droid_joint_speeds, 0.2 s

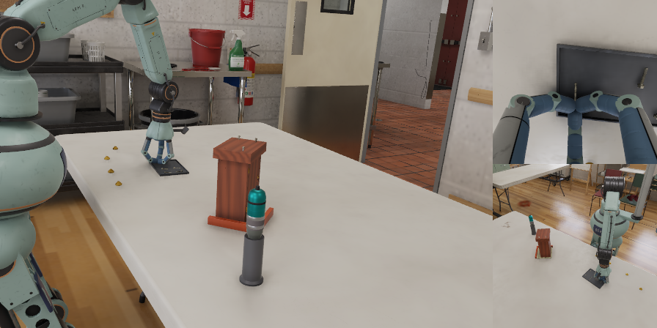R joints -23 57 97 6 24 138, 448 219 5, -6 5 -100, -51 -86 -2, 1, tips 0 -8 132, 7 5 132, -7 4 132. Torso joints 320. Base. Camera -101 -1245 494, 50 81 -29, 86 -51 6

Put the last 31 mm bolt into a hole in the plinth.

[0.00, -0.08, 0.04, -0.01, 0.05, 0.01, 1.00, 0.000, 0.000, 0.000, 0.000, 0.000, 0.000, 0.000, 0.000, 0.000, 0.000, 0.000, 0.000, 0.00]
